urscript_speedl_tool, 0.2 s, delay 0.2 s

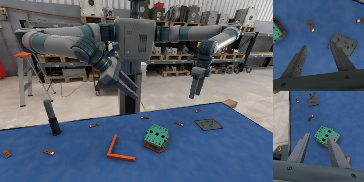R 1 247 497, 68 71 19, -1 27 -96, 47. L 351 321 635, 0 100 0, 76 0 65, 62. Base. Camera 551, 2 44 90, 100 -4 0

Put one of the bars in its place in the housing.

speedl(in_tool([-0.096, 0.068, 0.097, 0.39, 0.33, 1.26]), a=5) # right
rq_move(201) # right
speedl(in_tool([0.040, -0.028, 0.224, 0.01, -0.01, -0.32]), a=5) # left
rq_move(131) # left
set_base([0.000, 0.000, 0.00])
